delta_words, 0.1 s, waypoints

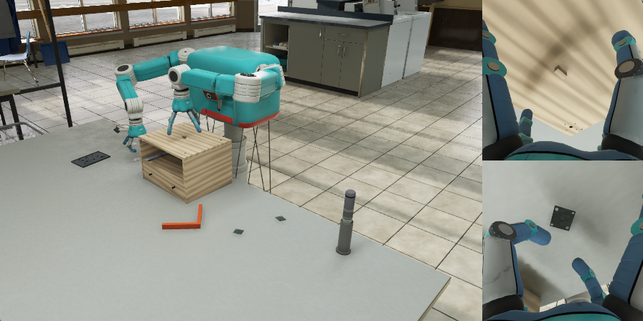R -473 777 1756, 0 100 0, 56 0 83, 38, tips 0 -26 111, 96 0 108, 0 26 111, -96 0 109. L -228 588 1551, 1 100 0, 71 -1 71, 126, tips 0 73 123, 92 0 112, 0 -72 123, -96 0 108. Base. Camera 1588, 0 43 90, 100 0 0

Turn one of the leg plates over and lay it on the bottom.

R up 1 open 1t500500500i500500500m500500500r500500500 L down 1 tipleft 1 close 1t500500500i503500496m500500500r500500500 B501500500
